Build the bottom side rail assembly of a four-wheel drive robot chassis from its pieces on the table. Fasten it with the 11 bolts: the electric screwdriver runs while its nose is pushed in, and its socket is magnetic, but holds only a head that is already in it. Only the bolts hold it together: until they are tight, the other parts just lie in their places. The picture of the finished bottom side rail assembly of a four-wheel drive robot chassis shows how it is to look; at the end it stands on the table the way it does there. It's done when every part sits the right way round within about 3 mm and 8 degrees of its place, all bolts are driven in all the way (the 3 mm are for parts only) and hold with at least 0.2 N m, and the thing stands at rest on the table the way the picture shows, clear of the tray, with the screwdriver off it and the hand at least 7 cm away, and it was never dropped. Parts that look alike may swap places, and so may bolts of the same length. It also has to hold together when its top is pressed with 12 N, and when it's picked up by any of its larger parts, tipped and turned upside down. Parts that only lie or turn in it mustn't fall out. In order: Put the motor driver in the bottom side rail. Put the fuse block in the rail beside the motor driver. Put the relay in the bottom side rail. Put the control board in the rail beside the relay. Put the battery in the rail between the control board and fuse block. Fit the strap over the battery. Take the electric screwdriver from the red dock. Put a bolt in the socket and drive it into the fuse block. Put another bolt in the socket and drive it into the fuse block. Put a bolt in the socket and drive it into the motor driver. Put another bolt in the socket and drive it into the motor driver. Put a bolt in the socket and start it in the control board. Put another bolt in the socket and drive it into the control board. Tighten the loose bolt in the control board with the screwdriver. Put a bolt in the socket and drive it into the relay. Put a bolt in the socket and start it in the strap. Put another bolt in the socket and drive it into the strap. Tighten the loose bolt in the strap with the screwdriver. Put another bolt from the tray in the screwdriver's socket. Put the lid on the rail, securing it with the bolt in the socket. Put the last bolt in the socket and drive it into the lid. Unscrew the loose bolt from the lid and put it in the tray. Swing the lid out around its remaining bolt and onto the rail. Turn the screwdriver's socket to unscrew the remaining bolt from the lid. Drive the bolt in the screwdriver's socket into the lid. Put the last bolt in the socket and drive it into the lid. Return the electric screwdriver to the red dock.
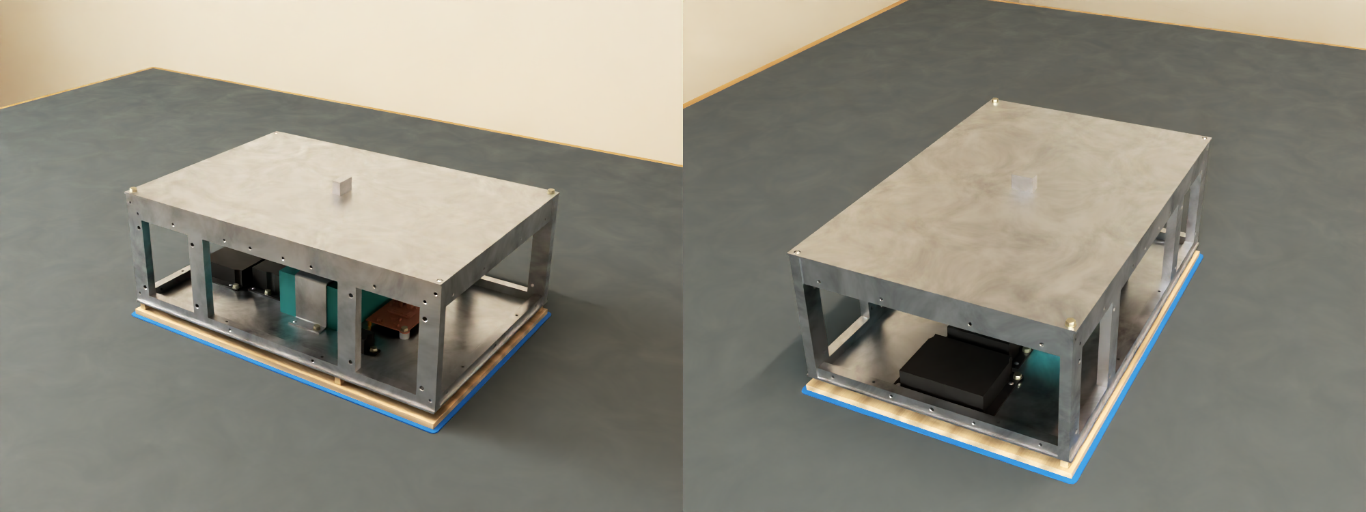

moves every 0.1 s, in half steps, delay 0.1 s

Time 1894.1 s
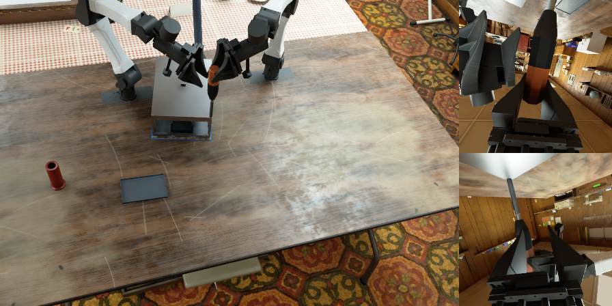C551 R502769541585542468536498593046 L509753526414530459543500410034

R488510523499494542500
R484508523494492542497
R479508523494490542500
R478508522493490541497
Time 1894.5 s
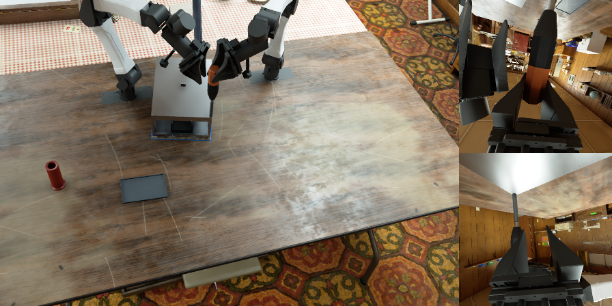C551 R500770545572563470532509594040 L509753526414530459543500410034

R477508524494488539500
R476510521494488539497
R473512522494486539500
R470518520493488541497
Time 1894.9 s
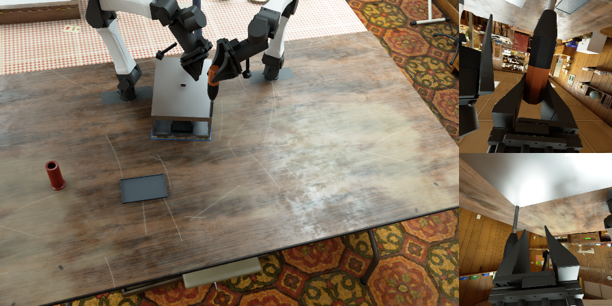C551 R496772549555578472521519596034 L509753526414530459543500410034

R466526519495492540500
R465536516497498541497
R464546518498504539500
R462552517498510535497
